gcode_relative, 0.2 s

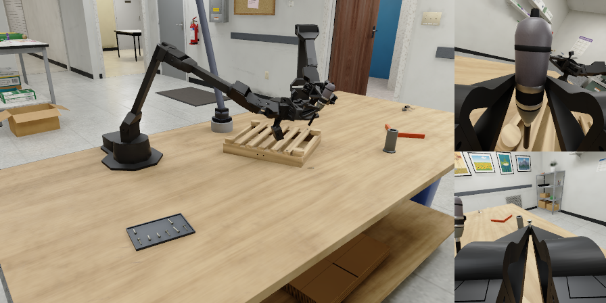R 510 -5 203, 49 86 -11, 87 -50 -3, 2. L 387 215 185, 74 -67 -1, -61 -68 40, 35. Camera 1199 -960 512, -71 59 -37, 64 77 0

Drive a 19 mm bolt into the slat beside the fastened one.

T1 G91 G1 X-5.1 Y27.0 Z-7.2 A-0.9 B-1.1 C-3.5 S0.0
T2 G91 G1 X15.6 Y-13.4 Z18.6 A2.8 B-2.5 C1.0 S25.0
